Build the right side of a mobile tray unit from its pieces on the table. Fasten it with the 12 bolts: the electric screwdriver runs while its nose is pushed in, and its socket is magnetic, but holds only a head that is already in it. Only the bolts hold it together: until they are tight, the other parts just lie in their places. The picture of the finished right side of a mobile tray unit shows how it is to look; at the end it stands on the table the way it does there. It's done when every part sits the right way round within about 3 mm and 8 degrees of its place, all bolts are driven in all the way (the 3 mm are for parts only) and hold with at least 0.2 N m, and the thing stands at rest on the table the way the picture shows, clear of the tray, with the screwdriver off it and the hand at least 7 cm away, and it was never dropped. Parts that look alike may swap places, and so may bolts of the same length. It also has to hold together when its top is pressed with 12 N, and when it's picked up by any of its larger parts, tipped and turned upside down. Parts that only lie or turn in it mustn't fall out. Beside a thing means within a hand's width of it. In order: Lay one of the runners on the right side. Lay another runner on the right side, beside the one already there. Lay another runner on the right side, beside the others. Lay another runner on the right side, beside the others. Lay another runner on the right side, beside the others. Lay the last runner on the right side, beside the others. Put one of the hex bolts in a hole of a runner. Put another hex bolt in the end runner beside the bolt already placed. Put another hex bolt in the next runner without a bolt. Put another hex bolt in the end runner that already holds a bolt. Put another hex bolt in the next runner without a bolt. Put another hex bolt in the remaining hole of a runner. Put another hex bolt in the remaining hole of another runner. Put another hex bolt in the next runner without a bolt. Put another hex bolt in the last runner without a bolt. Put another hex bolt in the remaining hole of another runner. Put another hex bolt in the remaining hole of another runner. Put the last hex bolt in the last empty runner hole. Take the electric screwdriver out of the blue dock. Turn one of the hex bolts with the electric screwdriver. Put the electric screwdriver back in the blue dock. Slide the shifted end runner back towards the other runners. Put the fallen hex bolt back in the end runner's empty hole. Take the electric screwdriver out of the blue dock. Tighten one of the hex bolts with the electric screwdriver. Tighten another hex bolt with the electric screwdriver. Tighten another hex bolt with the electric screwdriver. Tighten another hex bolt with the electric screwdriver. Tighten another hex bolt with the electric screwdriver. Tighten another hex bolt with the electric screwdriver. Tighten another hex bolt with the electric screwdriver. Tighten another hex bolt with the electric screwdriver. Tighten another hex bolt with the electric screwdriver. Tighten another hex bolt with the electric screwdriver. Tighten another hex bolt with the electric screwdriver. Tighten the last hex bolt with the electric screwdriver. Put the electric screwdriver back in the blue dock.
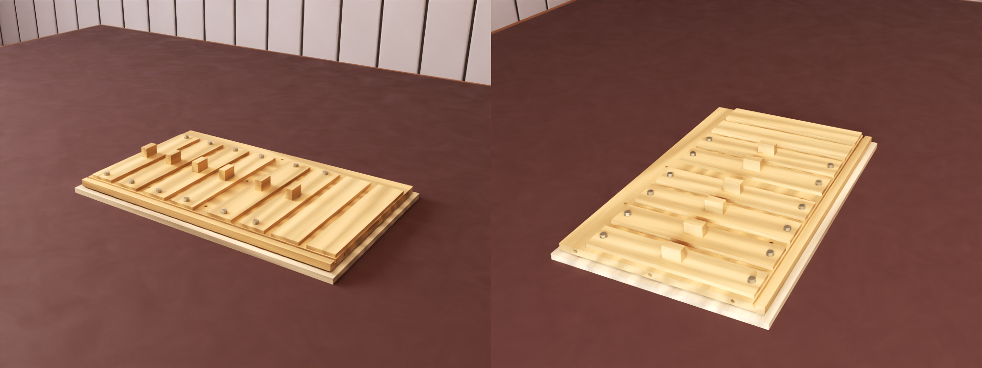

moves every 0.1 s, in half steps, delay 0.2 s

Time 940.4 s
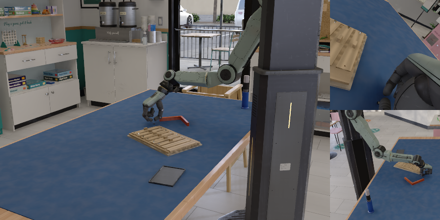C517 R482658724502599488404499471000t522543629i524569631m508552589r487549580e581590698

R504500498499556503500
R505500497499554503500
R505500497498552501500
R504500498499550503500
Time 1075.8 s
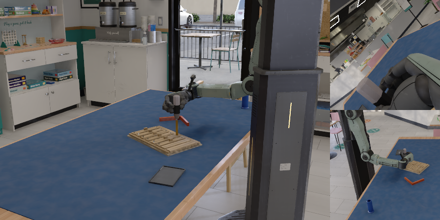C517 R512623670511515402401504490023t519535648i531577650m508578649r486552567e606599682

hold
hold
hold
R502508499
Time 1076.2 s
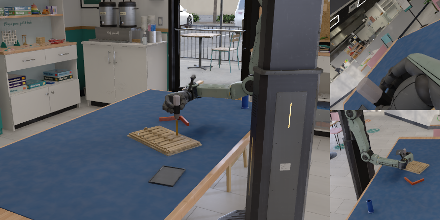C517 R512623670511515402401504490023t519535648i531577650m508578649r486552567e606599682

hold
hold
hold
hold
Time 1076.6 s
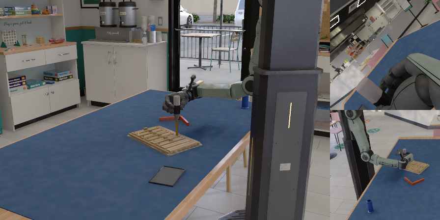C517 R512623670511515402401504490023t519535648i531577650m508578649r486552567e606599682

R500508500
hold
hold
R501508497
